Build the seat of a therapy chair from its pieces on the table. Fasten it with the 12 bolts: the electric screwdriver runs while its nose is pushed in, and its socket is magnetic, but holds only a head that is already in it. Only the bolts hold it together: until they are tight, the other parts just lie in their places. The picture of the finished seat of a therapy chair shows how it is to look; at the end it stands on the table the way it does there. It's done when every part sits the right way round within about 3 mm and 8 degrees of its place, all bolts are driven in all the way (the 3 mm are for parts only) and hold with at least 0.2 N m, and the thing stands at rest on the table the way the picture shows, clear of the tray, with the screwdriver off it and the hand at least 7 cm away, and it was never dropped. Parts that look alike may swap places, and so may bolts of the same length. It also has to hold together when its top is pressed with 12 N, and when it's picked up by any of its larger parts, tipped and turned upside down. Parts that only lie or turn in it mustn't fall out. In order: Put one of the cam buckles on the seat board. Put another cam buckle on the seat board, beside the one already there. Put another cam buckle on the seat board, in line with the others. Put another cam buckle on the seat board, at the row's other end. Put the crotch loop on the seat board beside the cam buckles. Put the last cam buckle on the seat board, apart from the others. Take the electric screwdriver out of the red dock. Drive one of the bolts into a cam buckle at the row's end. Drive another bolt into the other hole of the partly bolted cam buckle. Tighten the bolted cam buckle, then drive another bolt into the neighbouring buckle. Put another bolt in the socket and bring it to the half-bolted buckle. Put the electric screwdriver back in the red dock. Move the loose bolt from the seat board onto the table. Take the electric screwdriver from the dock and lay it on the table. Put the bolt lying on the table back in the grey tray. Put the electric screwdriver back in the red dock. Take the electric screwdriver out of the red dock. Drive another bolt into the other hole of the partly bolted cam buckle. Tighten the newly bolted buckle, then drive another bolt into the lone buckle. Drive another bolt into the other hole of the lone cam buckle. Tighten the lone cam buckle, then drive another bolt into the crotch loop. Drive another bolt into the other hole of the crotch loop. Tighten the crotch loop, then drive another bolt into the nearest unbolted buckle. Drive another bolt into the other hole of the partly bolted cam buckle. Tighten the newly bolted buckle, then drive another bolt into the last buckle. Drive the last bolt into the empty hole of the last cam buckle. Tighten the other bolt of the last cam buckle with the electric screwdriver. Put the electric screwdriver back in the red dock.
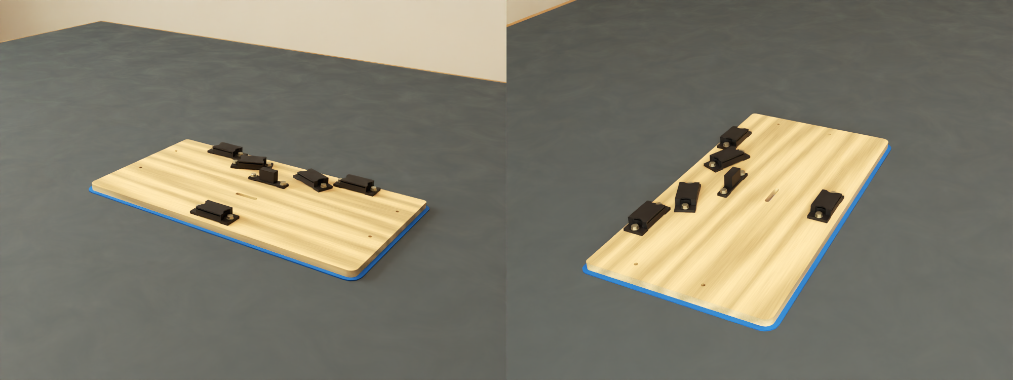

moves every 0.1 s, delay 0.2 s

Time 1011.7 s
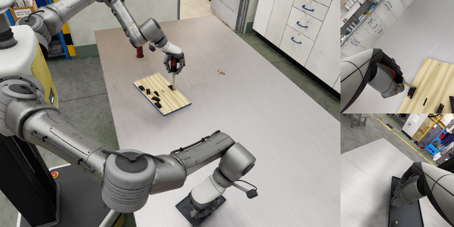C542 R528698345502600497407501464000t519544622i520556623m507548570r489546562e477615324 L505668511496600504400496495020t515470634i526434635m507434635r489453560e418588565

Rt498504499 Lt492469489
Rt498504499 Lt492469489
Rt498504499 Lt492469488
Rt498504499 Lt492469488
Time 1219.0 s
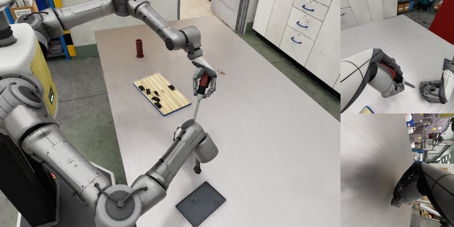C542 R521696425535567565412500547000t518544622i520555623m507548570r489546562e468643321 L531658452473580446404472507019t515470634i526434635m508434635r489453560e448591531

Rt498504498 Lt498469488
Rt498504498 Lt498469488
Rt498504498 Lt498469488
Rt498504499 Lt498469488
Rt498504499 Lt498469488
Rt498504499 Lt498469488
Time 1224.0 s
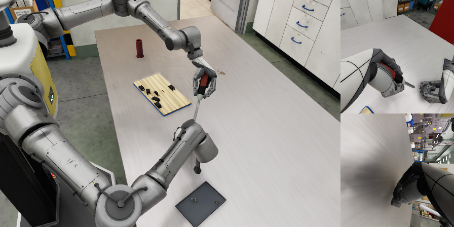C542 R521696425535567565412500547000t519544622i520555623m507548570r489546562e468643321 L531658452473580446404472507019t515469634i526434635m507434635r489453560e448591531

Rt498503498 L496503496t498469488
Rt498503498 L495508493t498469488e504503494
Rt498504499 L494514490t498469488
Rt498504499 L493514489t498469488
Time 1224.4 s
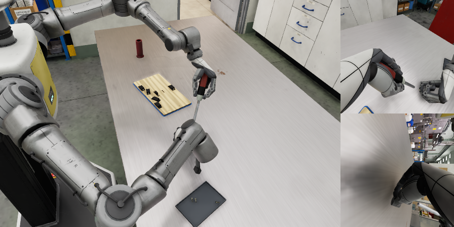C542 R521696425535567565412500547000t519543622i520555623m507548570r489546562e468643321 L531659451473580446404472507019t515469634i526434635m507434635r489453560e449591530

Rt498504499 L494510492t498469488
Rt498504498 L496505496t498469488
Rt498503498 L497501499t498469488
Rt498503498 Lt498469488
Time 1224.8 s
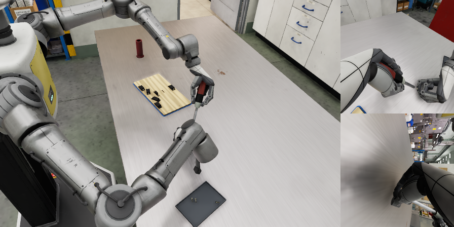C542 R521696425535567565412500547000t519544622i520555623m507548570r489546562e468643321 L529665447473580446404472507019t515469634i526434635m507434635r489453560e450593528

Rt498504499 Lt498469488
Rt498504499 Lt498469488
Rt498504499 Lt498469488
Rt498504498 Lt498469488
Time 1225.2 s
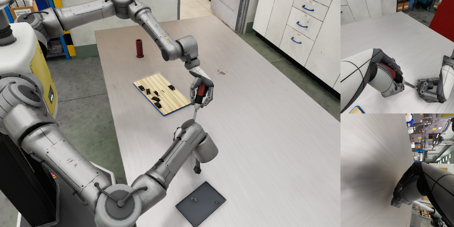C542 R521696425535567565412500547000t518544622i520555623m507548570r489546562e468643321 L529665447473580446404472507019t515469634i526434635m507434635r489453560e450593529

Rt498504498 Lt498469488
Rt498504498 Lt498469488
Rt498504499 Lt498469488
Rt498504499 Lt498469488
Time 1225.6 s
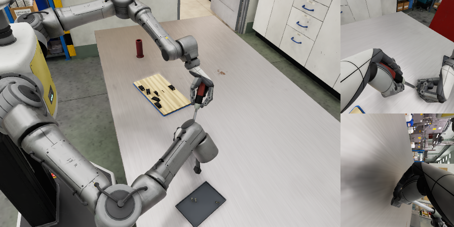C542 R521696425535567565412500547000t519544622i520555623m507548570r489546562e468643321 L529665447473580446404472507019t515469634i526434635m507434635r489453560e450593529

Rt498504499 Lt498469488
Rt498503498 Lt498469488
Rt498503498 Lt498469488
Rt498503498 Lt498469488
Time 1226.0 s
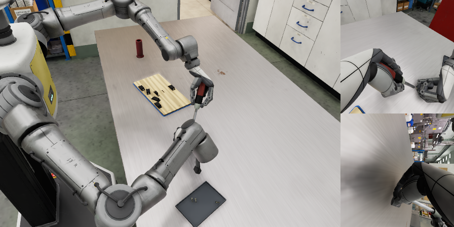C542 R521696425535567565412500547000t519544622i520555623m507548570r489546562e468643321 L529665447473580446404472507019t515469634i526434635m507434635r489453560e450593529

Rt498504499 Lt498469488
Rt498504499 Lt498469488i497515494
Rt498504499 Lt498469488
Rt498504498 Lt498469488
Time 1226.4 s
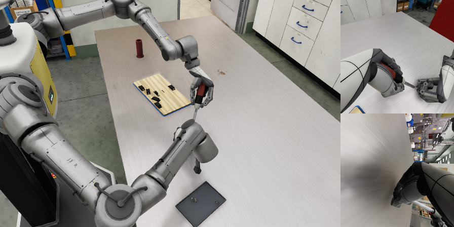C542 R521696425535567565412500547000t518544622i520555623m507548570r489546562e468643321 L529665447473580446404472507019t515469634i526434635m507434635r489453560e450593529

Rt498504498 Lt498469488
Rt498504498 Lt498469488
Rt498504499 Lt498469488
Rt498504499 Lt498469488
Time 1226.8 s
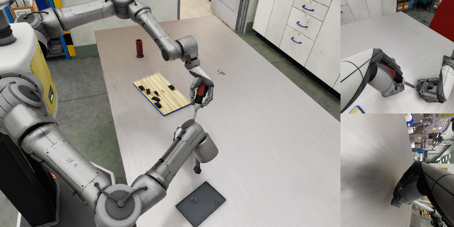C542 R521696425535567565412500547000t519544622i520555623m507548570r489546562e468643321 L529665447473580446404472507019t515469634i526434635m507434635r489453560e450593529

Rt498504499 Lt498469488
Rt498504498 Lt498469488
Rt498503498 Lt498469488
Rt498503498 L498502498t498469488
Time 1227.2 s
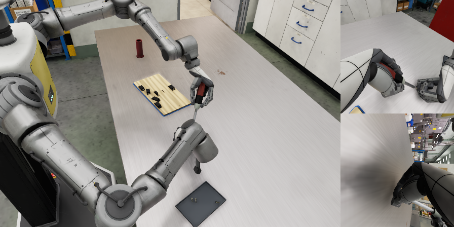C542 R521696425535567565412500547000t519544622i520555623m507548570r489546562e468643321 L529665447473580446404472507019t515469634i526434635m507434635r489453560e450593529

Rt498504498 L497507495t498469488
Rt498504499 L495509493t498469488
Rt498504499 L495508494t498469488
Rt498504499 L496505496t498469488
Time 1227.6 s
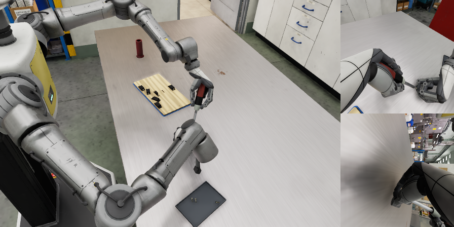C542 R521696425535567565412500547000t518543622i520555623m507548570r489546562e468643321 L528668445473580446404472507019t515469634i526434635m507434635r489453560e451594527

Rt498504498 L497503497t498469488e503502495
Rt498504498 L497502497t498469488
Rt498504498 L497502497t498469488
Rt498504499 L497502497t498469488
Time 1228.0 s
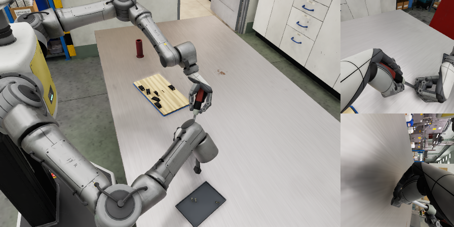C542 R521696425535567565412500547000t519544622i520555623m507548570r489546562e468642321 L527670443473580446404472507019t515469634i526434635m507434635r489453560e451594526

Rt498504499 L498501498t498469488
Rt498504499 L497502498t498469488
Rt498504498 L497503498t498469488
Rt498504498 L497503497t498469488
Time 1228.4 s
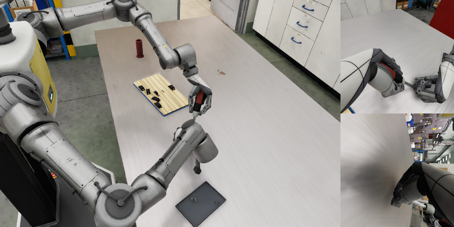C542 R521696425535567565412500547000t518544623i520555623m507548570r489546562e468642321 L527672442473580446404472507019t515469634i526434635m507434635r489453560e452595525

Rt498504498 Lt498469488
Rt498504498 L497503498t498469488i497514495
Rt498504498 L496503498t498469488
Rt498504498 Lt498469488
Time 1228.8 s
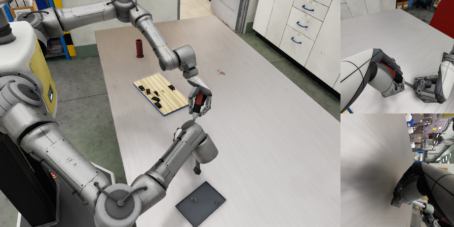C542 R521697424535568565412500547000t518543622i520555623m507548570r489546562e468642321 L527673441473580446404473507019t515469634i526434635m507434635r489453560e452596525

Rt498504499 Lt498469488
Rt498504499 Lt498469488
Rt498504499i501495497 L498499499t498469488
Rt498504499 L498498500t498469488
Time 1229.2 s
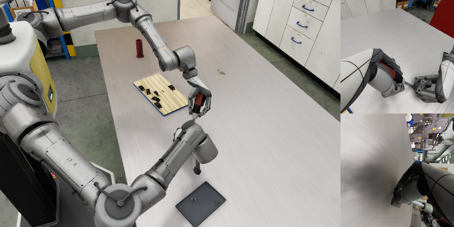C542 R521697424535568565412500547000t519544622i520556624m507548570r489546562e468642321 L527673441473580447404472507019t515469634i526434635m507434635r489453560e452596525

Rt498504499 L498497501t498469488
Rt498504499 L498496502t498469488
Rt498503499 L499495502t498469488
Rt498503499 L499494503t498469488
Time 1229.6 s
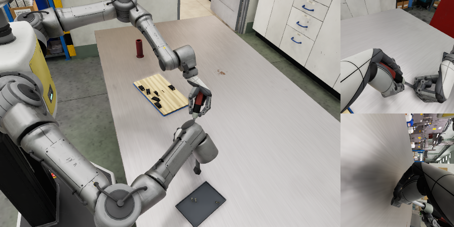C542 R521696424535567565412500547000t519544622i520556624m507548570r489546562e468642321 L527673441473580447404472507019t515469634i526434635m507434635r489453560e452595525

Rt498504498 L500492505t498469488
Rt498504499 L501487509t498469488
Rt498505499 L503481513t498469488
Rt500504499i500497499m500500499 L504477516t498469488
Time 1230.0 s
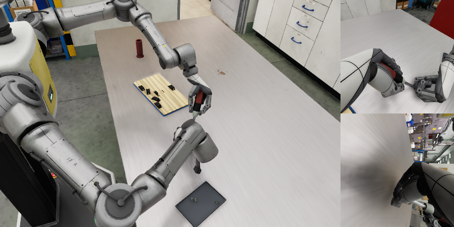C542 R521696425535567565412500547000t519544622i520555623m507548570r489546562e468642321 L527671443473580446404472507019t515469634i526434635m507434635r489453560e451594527

Rt500504498i500497499 L505474517t498469488
Rt500504498 L505477515t498469488e497494503
Ri501496498 L504482513t498469488
L501488508t498469488
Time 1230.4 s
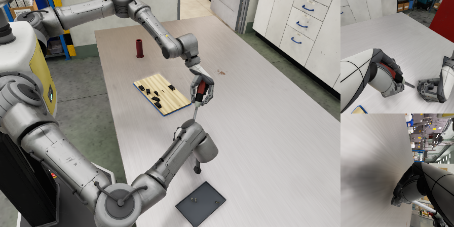C542 R521696425535567565412500547000t519545622i520554623m507548569r489546562e468642321 L530661449473580446404473507019t515469634i526434635m507434635r489453560e449591530

R499499501 Lt498469488
Rt500505498 Lt498469488
Rt500505498 L499498500t498469488
Rt500505498 Lt498469488
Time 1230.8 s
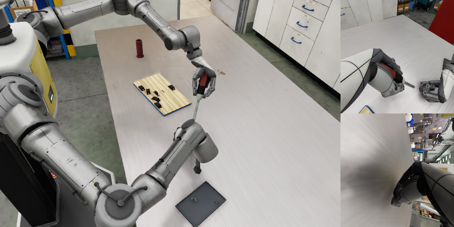C542 R521696425535567565412500547000t519545622i520554623m507548569r489546562e468642321 L531657452473580446404472507019t515469634i526434635m507434635r489453560e448590531

Rt500505498 Lt498469488
Rt500505498 Lt498469488
Rt500505498 Lt498469488
Rt500505498 Lt498469488m499512495
Rt500505498 Lt498469488
Rt500505498 Lt498469488
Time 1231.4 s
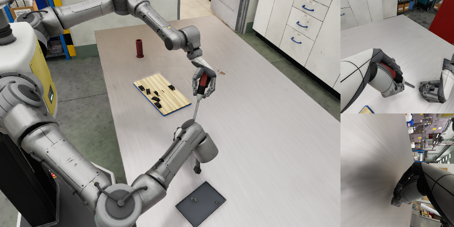C542 R521696425535567565412500547000t519545622i520554623m507548569r489546562e468642321 L531657452473580446404472507019t515469634i526434635m507434635r489453560e448590531

Rt500505498 Lt498469488
Rt500505498 Lt498469488
Rt500505498 Lt498469488
Rt500505498 Lt498469488i497515494
Rt500505498 Lt498469488
Rt500505498 Lt498469488
Rt500505498 Lt498469488
Rt500505498 Lt498469488
Rt500505498 Lt498469488
Rt500505498 Lt497469488
Rt500505498 Lt497469488
Rt500505498 Lt497469488
Rt500505498 Lt497469488
Rt500505498 Lt497469488
Rt500505498 Lt497469488
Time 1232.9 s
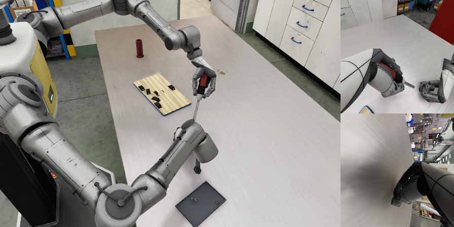C542 R521696425535567565412500547000t519545622i520554623m507548569r489546562e468642321 L531657452473580446404472507019t515469634i526434635m507434635r489453560e448590531

Rt500505498 Lt497469488
Rt500505498 Lt497469488
Rt500505498 Lt497469488
Rt500505498 Lt497469488
Rt500505498 Lt497469488
Rt500505498 Lt497469488
Rt500505498 Lt497469488
Rt500505498 Lt497469488
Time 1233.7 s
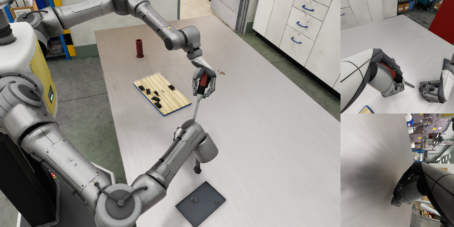C542 R521696425535567565412500547000t519545622i520554623m507548569r489546562e468642321 L531657452473580446404472507019t515469634i526434635m507434635r489453560e448590531

Rt500505498 Lt497469488
Rt500505498 Lt497469488
Rt500505498 Lt497469488
Rt500505498 Lt497469488
Rt500505498 Lt497469488
Rt500505498 Lt497469488
Rt500505498 Lt497469488
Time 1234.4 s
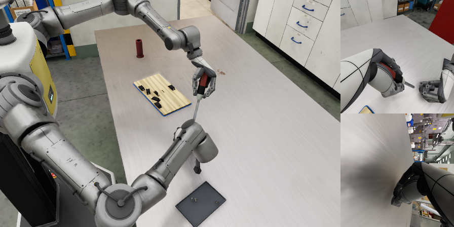C542 R521696425535567565412500547000t519545622i520554623m507548569r489546562e468642321 L531657452473580446404472507019t515469634i526434635m507434635r489453560e448590531

Rt500505498 Lt497469488
Rt500505498 Lt496469488
Rt500505498 Lt496469488
Rt500505498 Lt496469488
Rt500505498 Lt496469488
Rt500505498 Lt496469488
Rt500505498 Lt496469488
Rt500505498 Lt496469488
Rt500505498 Lt496469488
Rt500505498 Lt496469488
Rt500505498 Lt496469488
Rt500505498 Lt496469488
Rt500505498 Lt496469488
Rt500505498 Lt496469488
R499496499t500505498 L495497503501501499500t496469488
R500491497499499501500t500505498 L490494507503502498500t496469488
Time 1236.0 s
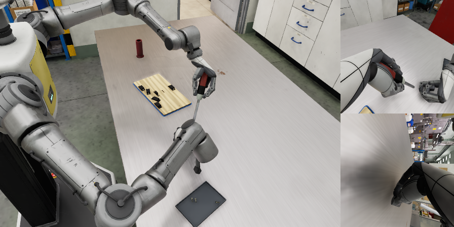C542 R521696425535567565412500547000t519545622i520554623m507548569r489546562e468642321 L531657452473580446404472507019t515469634i526434635m507434635r489453560e448590531

R502484490496498502500t500503499i500498499m499500501 L481489514507504497500t496469488
R504477480492496503500t499499499i499503500m499499505r500499504 L473486522510507495500t496469488
R507472469487494505500t499495500i499507501m500497507r500499506 L466485526512509494500t496469488e481474520
R510472462484492507500t499494500i499508501m500500508r500499506 L462487528514510493500t496469488
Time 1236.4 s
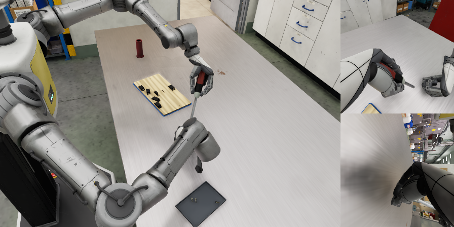C542 R522692421532571563411500545000t519545622i520554623m507548570r489546562e469637320 L526655456474585454404475510019t515469634i526434635m507434635r489453560e444583537

R510476456482492508500r500499505e515471509 L461489529514511492500t496469488
R508481453481492507500m500501504r500499504 L462493530514511492500t496469488
R505488452480491506500 L461497530513511492500t495469488
R503496452480491506500m500500502 L459501530513511491500t495469488e472491525
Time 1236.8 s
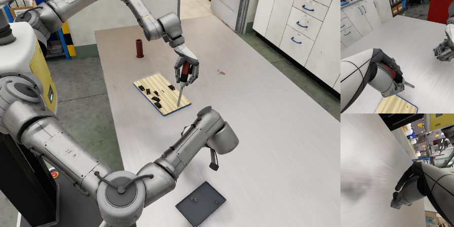C542 R526682403518586548406500535000t518539622i519562624m507547578r489544570e474625321 L510651469479595476403484520019t515469634i526434635m507434635r489453560e432572547

R501504453480491506500 L459505529513510491500t495469488
R499511453479492505500 L462508526511509492500t495469488
R497517455480492504500e506498508 L469513520509508494500t495469488
R495521458481492503500 L479516513506506496500t495469488
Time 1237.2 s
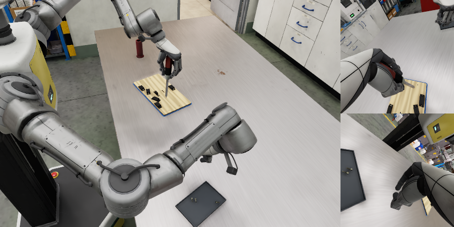C542 R527682381506597524402500522000t518539622i519563624m507547580r489544572e476621323 L494652483492600497406493532019t515469634i526434635m507434635r489453560e419571559

R495519466484493502500e505497506 L488516507503503498500t495469488
R496514478489496501500 L495512503t495469488
R498507488493498500500 L498506501t495469488
R498503495 L498501500t495469488
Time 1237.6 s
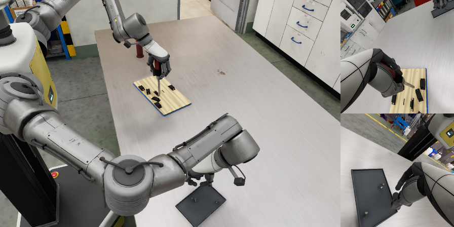C542 R525691364500600500401500512000t518539622i519563624m507547580r489544572e477619324 L487659488498600505408496538019t515469634i526434635m507434635r489453560e416576564

R498500499499499500500 Lt495469488
Lt495469488
Lt495469488
Lt495469488
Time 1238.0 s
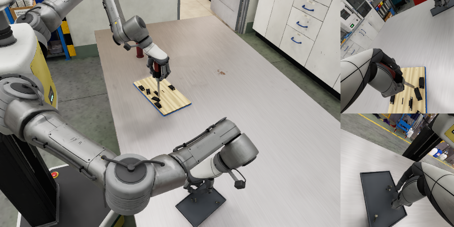C542 R525692361500600496401501510000t518539622i519563624m507547580r489544572e477620324 L486660488497600505408496538019t515469634i526434635m507434635r489453560e416577564

Lt495469488
Lt495469488
Lt495469488
Lt495469488
Lt495469488
Lt495469488
Lt495469488
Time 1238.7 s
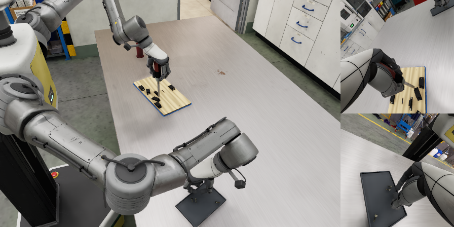C542 R525692361500600496401501510000t518539622i519563624m507547580r489544572e477620324 L486660488497600505408496538019t515469634i526434635m507434635r489453560e416577564

Lt494469488
Lt494469488
Lt494469488
Lt494469488
Lt494469488
Lt494469488
Lt494469488
Lt494469488
Lt494469488
Lt494469488
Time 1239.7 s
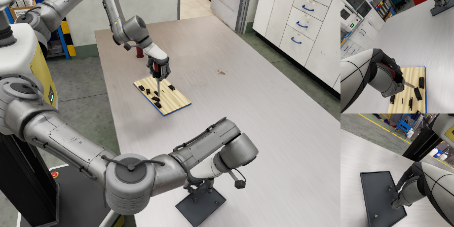C542 R525692361500600496401501510000t518539622i519563624m507547580r489544572e477620324 L486660488497600505408496538019t515469634i526434635m507434635r489453560e416577564

Lt494469488
Lt494469488
Lt494469488
Lt494469488
Lt494469488m500511496
Lt494469488
Lt494469488
Lt494469487
Lt494469487
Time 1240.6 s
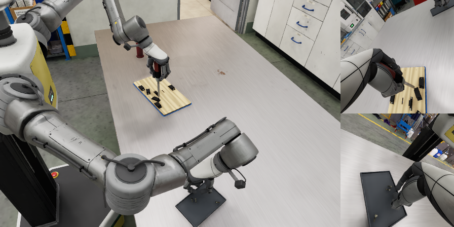C542 R525692361500600496401501510000t518539622i519563624m507547580r489544572e477620324 L486660488497600505408496538019t515469634i526434635m507434635r489453560e416577564

Lt494469487
Lt494469488
Lt494469488
Lt494469488
Lt494469488
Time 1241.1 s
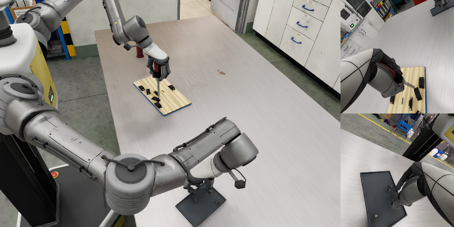C542 R525692361500600496401501510000t518539622i519563624m507547580r489544572e477620324 L486660488497600505408496538019t515469634i526434635m507434635r489453560e416577564

Lt494469488
Lt494469488
Lt493469488
Lt493469488m500511495
Lt493469488
Lt493469488
Lt493469488
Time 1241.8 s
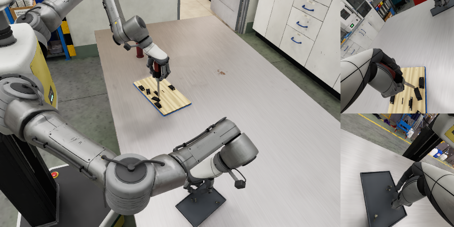C542 R525692361500600496401501510000t518539622i519563624m507547580r489544572e477620324 L486660488497600505408496538019t515469634i526434635m507434635r489453560e416577564

Lt493469488i497514495
Lt493469488
Lt493469488
Lt493469488
Lt493469488
Lt493469488
Lt493469488
Lt493469488
Lt493469488
Lt493469488
